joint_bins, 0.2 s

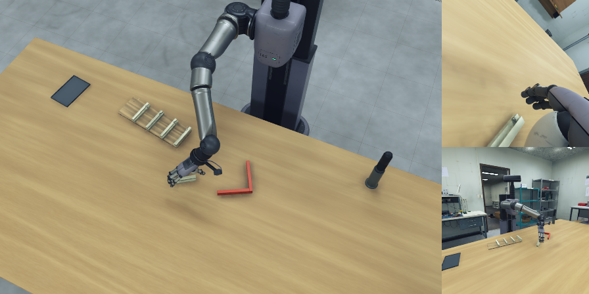R joints 96 7 52 50 80 68 -86, 664 -95 48, -4 -3 -100, 72 -69 0, 81, tips 12 -23 96, 18 102 97, 3 102 98, -11 103 94. Torso joints 698. Base. Camera 1332 367 1552, -48 -23 -85, -42 91 -1

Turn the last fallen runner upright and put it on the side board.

123 131 125 127 126 123 131 255 128 128 128 128 128 128 128 128 128 128 128 128 128 128 128 128
